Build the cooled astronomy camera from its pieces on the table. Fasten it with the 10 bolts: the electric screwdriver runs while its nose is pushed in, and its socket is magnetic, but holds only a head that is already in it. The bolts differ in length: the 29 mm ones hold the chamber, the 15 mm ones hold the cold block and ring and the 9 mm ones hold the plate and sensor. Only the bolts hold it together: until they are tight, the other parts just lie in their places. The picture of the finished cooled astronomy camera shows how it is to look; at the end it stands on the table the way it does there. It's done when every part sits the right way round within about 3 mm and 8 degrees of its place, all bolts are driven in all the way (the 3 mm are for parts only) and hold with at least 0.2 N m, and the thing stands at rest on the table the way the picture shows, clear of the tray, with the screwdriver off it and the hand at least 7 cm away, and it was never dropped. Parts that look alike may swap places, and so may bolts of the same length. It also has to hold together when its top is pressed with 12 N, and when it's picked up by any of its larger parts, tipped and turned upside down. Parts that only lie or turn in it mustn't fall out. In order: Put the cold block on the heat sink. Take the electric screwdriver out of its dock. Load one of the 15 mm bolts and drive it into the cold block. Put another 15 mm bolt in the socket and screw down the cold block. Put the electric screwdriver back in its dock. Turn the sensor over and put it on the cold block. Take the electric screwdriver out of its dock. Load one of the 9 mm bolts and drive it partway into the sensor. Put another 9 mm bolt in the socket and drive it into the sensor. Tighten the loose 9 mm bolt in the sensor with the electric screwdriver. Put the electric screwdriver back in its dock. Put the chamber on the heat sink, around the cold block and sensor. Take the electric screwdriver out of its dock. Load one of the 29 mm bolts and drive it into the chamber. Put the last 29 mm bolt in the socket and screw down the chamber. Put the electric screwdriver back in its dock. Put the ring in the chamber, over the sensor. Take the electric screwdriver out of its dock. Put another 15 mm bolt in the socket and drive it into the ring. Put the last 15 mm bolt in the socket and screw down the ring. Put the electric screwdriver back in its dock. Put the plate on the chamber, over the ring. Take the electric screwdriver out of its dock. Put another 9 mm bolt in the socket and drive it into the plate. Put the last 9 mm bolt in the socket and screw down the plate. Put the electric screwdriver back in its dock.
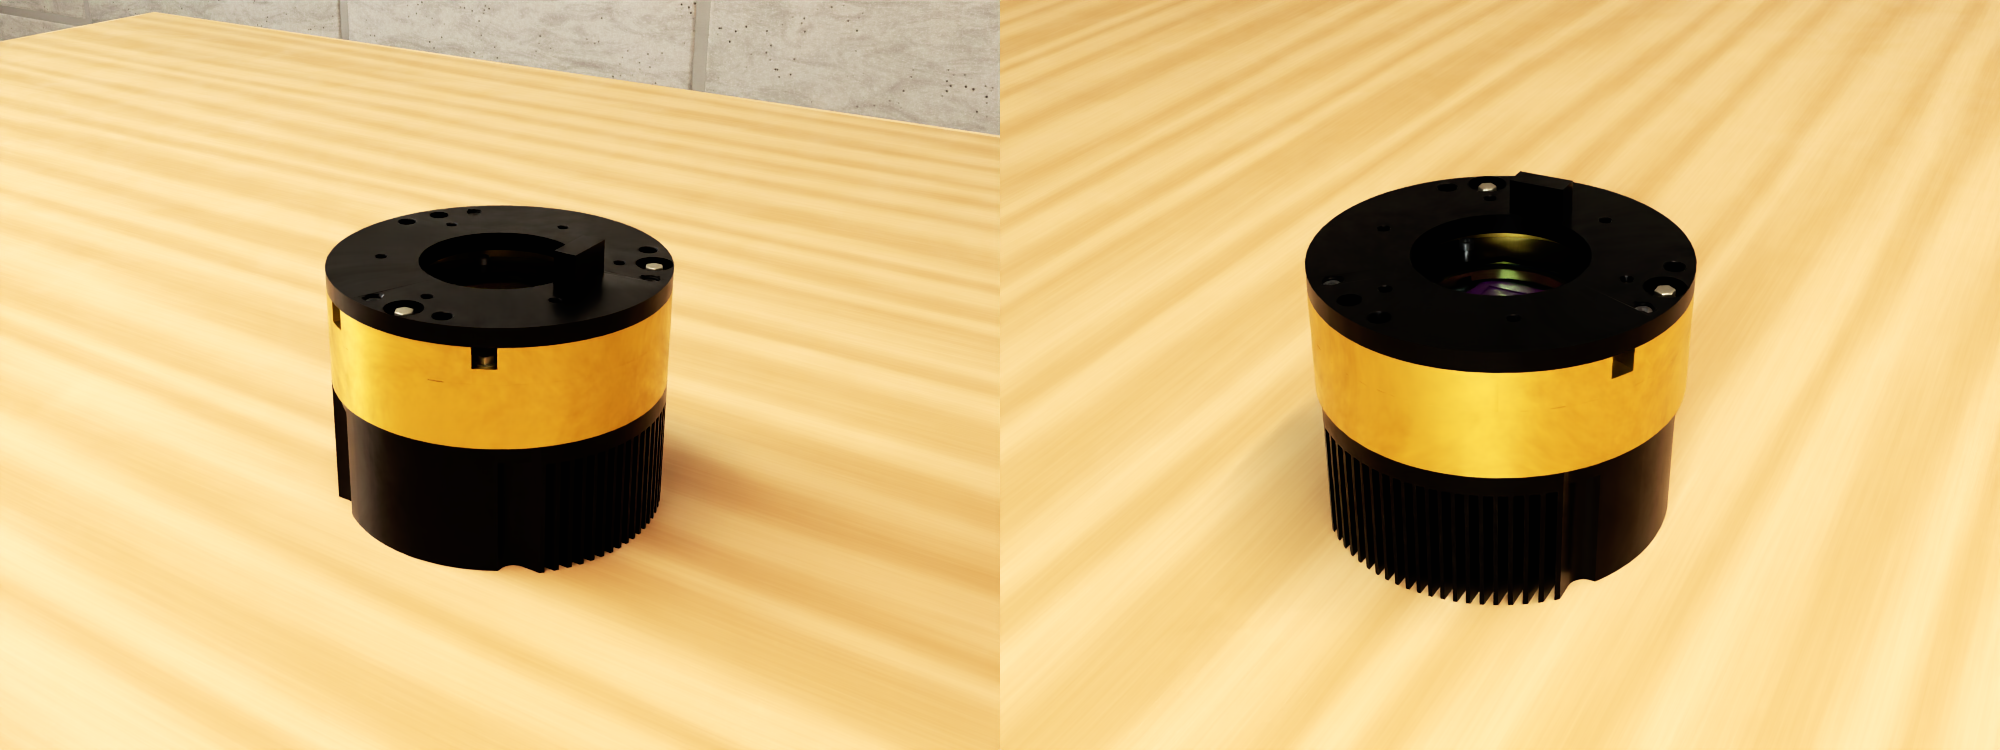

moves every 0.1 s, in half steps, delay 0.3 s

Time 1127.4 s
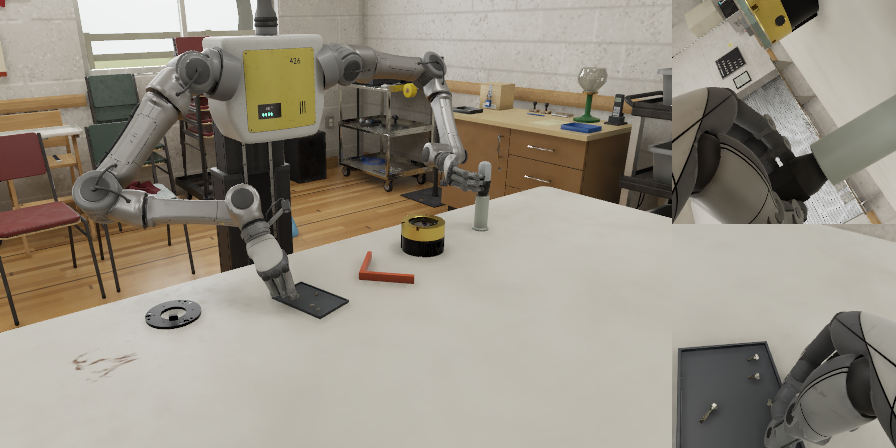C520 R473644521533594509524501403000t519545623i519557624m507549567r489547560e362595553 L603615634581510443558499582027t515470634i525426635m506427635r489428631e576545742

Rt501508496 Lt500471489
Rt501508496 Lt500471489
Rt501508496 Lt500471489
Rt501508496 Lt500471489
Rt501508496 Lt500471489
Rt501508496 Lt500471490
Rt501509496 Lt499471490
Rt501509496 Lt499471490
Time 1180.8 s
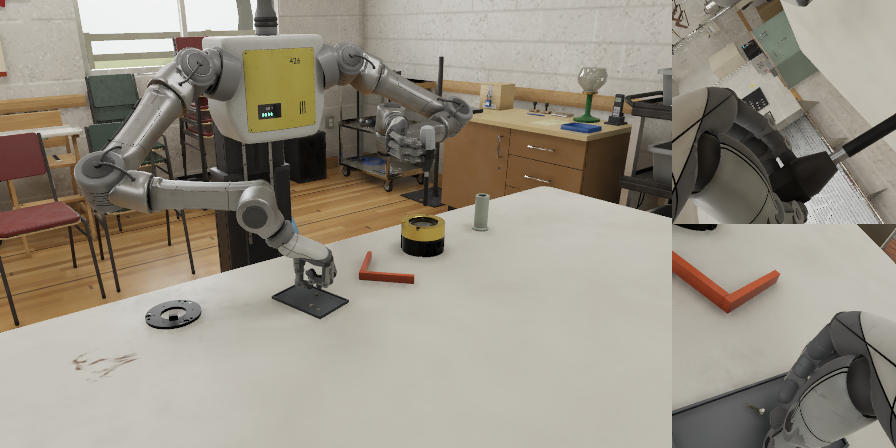C520 R485642525500599514600500499000t518539622i519562624m506547580r489543572e374581534 L551577573570512430571494570028t515471634i526427635m507428635r489428631e589576690

Lt493471490
Lt493471490
Lt493471490
Lt493471490
R500498502 Lt493471490
Lt493471490
Lt493471490
Lt493471490
Lt493471490
Lt493471490
Lt493471490
Lt493471490
Lt493471490
Lt493471490
Lt493471490
Lt493471490
Lt493471490
Lt493471490
Lt493471490
R499500506t500499500i500501500 Lt493471490
R500504510 Lt493472490
R502510516 Lt493472490
R503516521 Lt493471490
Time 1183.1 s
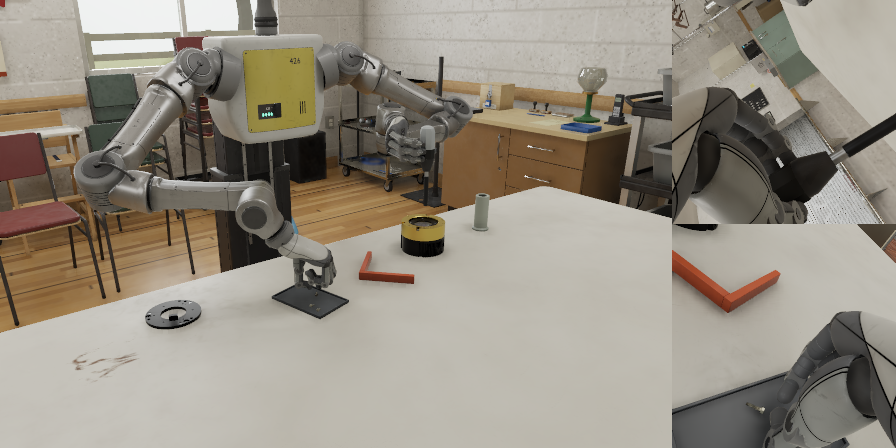C520 R485642525500599515600500499000t518539622i519562624m506547580r489543572e374581534 L551577573570512430571494570028t515471634i526427635m507428635r489428631e589576690

R503518519 Lt493472490
R502516512 Lt493472490
R501512508 Lt493472490
R499508504 Lt493472490
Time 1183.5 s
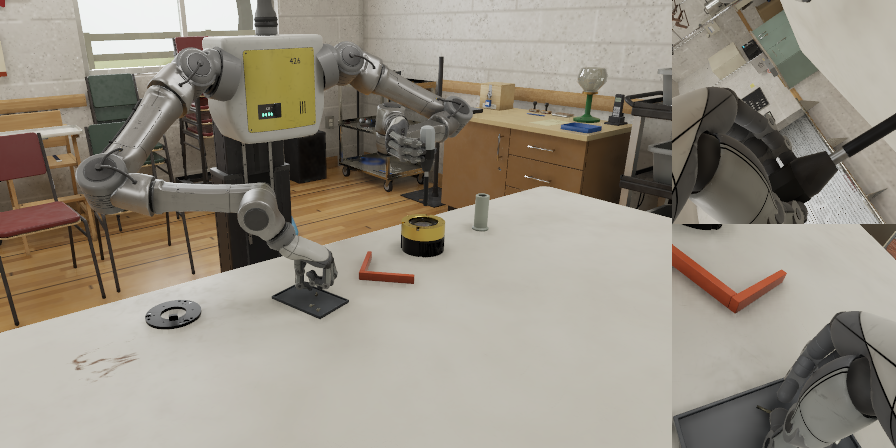C520 R485645528500599515600500499000t518538622i519562624m506547580r489543572e374584536 L551577573570512430571494570028t515471634i526427635m507428635r489428631e589576690

R500504502 Lt493472490
R500502502 Lt494472490r500506498
Lt494472490
Lt494472490
